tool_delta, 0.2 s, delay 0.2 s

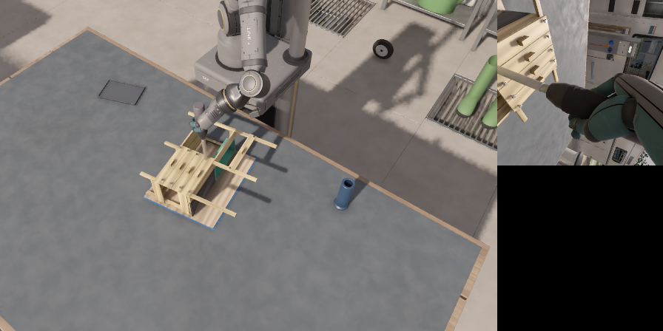R -136 889 796, -55 68 48, -60 8 -80, 0, tips 12 41 102, 17 45 102, 4 32 102. Base. Camera 1138, 1 81 59, 100 -1 0

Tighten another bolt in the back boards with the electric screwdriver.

R501501499500495501501t511522488i500486493m499511506 B500500500
